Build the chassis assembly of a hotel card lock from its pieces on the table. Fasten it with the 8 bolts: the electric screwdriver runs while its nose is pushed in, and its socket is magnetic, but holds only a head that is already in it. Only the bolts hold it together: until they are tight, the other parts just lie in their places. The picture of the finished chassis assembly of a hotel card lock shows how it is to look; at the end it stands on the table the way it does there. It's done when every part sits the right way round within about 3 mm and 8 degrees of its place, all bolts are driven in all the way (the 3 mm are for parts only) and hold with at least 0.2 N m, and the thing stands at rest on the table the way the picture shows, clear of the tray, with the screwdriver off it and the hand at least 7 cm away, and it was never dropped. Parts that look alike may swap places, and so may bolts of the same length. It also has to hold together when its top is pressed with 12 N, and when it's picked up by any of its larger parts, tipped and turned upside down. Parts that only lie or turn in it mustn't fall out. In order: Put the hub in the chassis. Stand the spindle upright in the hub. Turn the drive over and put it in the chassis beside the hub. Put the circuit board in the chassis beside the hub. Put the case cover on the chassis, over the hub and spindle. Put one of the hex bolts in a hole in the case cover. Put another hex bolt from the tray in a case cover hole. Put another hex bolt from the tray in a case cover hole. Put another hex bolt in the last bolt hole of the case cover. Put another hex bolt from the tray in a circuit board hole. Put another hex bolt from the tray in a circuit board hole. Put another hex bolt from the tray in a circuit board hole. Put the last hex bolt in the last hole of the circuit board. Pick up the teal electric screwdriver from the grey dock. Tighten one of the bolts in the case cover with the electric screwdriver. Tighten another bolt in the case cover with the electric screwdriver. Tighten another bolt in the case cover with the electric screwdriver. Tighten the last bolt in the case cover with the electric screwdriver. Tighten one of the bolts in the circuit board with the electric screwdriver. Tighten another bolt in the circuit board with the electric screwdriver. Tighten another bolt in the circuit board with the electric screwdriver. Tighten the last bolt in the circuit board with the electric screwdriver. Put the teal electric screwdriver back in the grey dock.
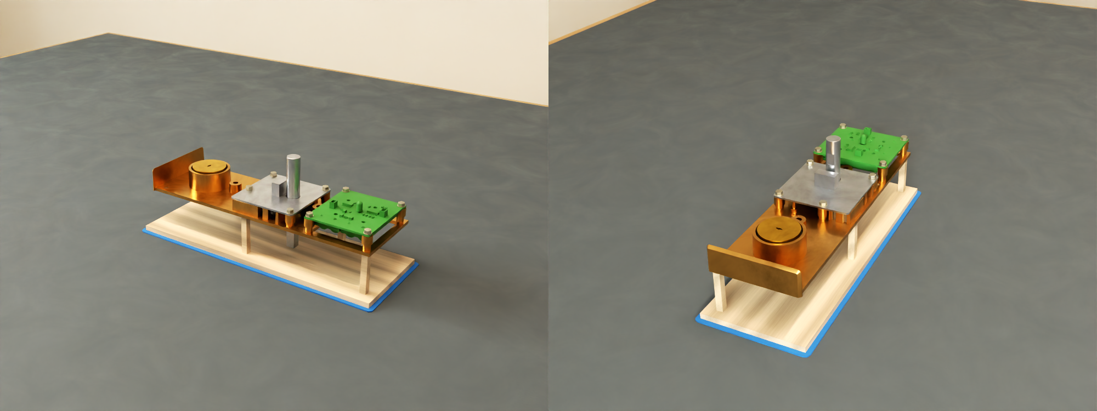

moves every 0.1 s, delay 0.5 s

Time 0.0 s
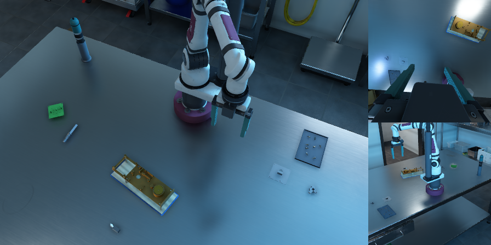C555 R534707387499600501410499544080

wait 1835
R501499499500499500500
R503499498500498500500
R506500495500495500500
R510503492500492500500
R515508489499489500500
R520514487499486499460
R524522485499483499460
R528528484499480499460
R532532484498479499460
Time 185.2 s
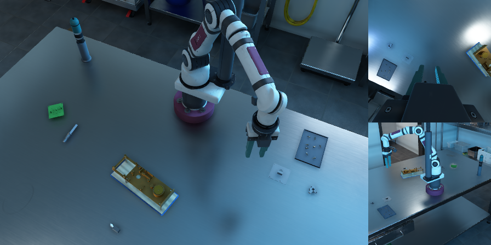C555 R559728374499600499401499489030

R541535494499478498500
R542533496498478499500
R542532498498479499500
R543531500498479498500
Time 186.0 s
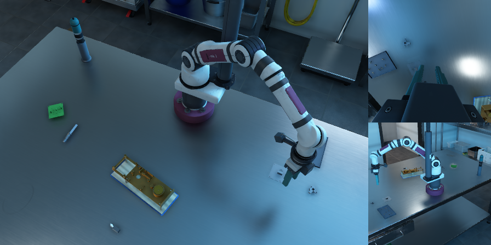C555 R592755369501600496425498434030

R529520503499487498500
R520514502499492499500
R512509501499495499500
R506504501
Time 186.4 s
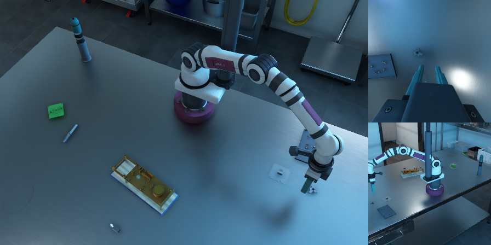C555 R611769370502600495451497413030

hold
R501500500
hold
hold
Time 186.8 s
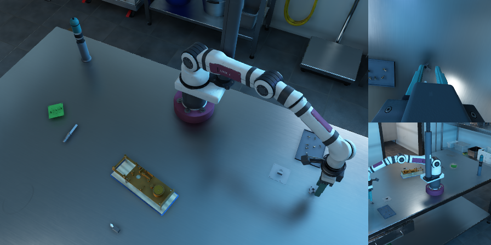C555 R619775371503600495462496407030

hold
hold
hold
hold
hold
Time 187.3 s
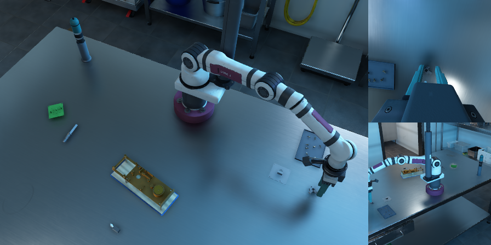C555 R620776371505600494464496407030

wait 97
R500501500500500500479
R500504500
R500507500
R500509501
R500509501
R500509500
R500507500
R500505500
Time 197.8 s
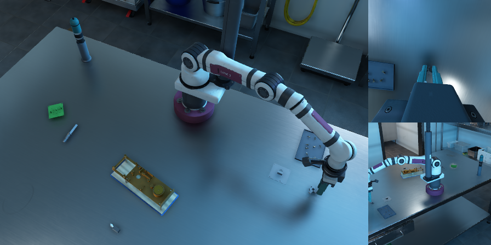C555 R620778371504600494464496407008

R500503500
hold
hold
R500500500500500500492
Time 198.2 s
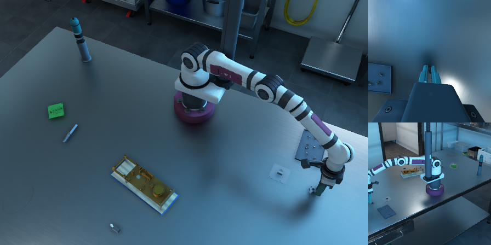C555 R620781372504600494464496407008

hold
hold
hold
hold
hold
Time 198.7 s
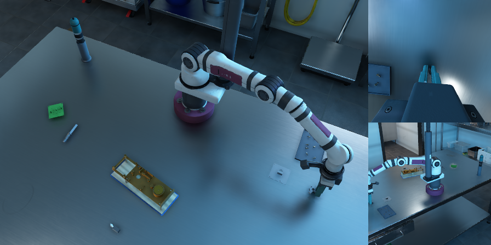C555 R620782372504600494464496407008

hold
hold
hold
hold
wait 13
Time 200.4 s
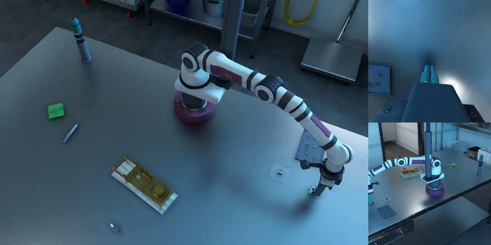C555 R620782372504600494464496407002

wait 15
R500499500
R500498500
R500495500
R500487500
R499478499
R496469497
R492463494500502500500
R484464489500504500500
R475471484500506500500
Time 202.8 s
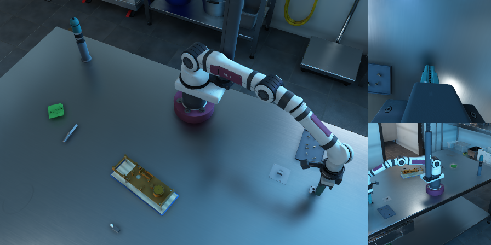C555 R620779372505600494464496407002

R465480479500509500500
R457488476499511500500
R450493474499512500500
R445496473499513500500
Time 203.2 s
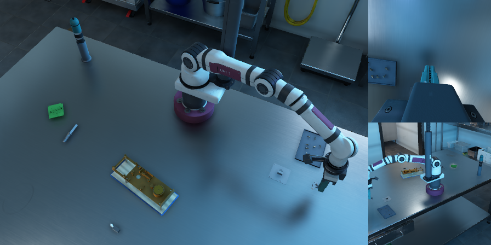C555 R617765369505600494461496408002

R443499475499514500500
R442501478499514500500
R442502481499513500500
R441502484499513501500
